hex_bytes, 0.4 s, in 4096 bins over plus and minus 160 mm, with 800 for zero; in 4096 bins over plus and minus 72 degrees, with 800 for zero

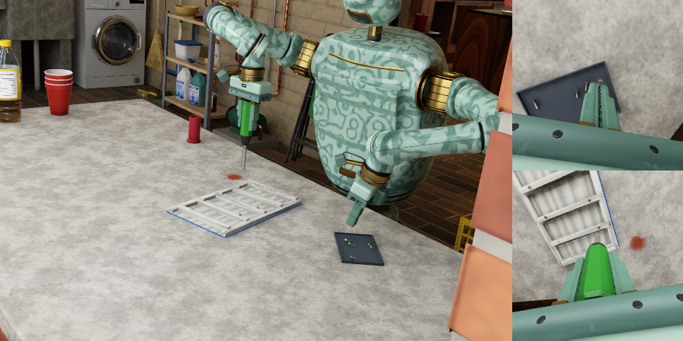R 16 456 1625, 0 100 0, -71 0 71, 31. L 282 600 1381, -21 96 20, 52 -7 85, 2. Base. Camera 1415, 3 34 94, 100 -9 0

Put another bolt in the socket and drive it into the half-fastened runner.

6BC540721800800800CFCB84A888E4761B2D8B4FFB800800800
